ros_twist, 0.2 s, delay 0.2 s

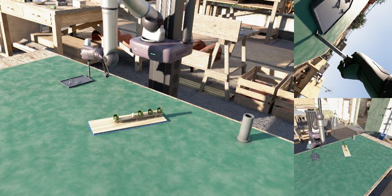R 300 -254 129, -67 -74 -3, 74 -67 -7, 0, tips 34 65 101, 20 38 68, 5 37 68, -9 32 64, -22 31 61. Base. Camera 1290 919 604, -71 -54 -44, -62 78 5

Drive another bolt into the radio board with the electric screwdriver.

twist: {linear: {x: -0.026, y: 0.047, z: -0.005}, angular: {x: 0.00, y: -0.03, z: -0.69}}
gripper: {position: 0.000}
thumb: {thumb_x: 0.000, thumb_y: 0.000, thumb_z: 0.000}
index: {index_x: -0.003, index_y: 0.000, index_z: -0.005}
middle: {middle_x: 0.000, middle_y: 0.000, middle_z: 0.000}
ring: {ring_x: 0.000, ring_y: 0.000, ring_z: 0.000}
little: {little_x: 0.000, little_y: 0.000, little_z: 0.000}
cmd_vel: {linear: {x: 0.000, y: 0.000}, angular: {z: 0.00}}
